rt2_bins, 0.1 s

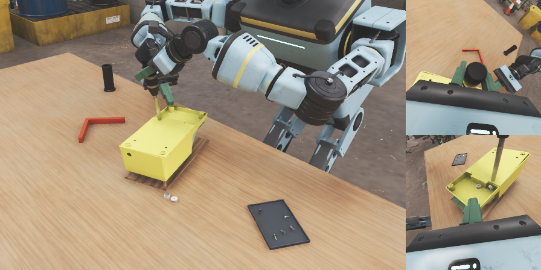R 452 -192 127, 29 83 -48, 95 -32 2, 0. L 569 -155 265, 26 -78 -57, -89 -42 18, 33. Base. Camera 1160 668 656, -61 -61 -51, -71 70 0

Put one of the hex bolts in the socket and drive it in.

0 128 128 128 128 128 128 255 127 128 128 129 126 128 253 128 128 128
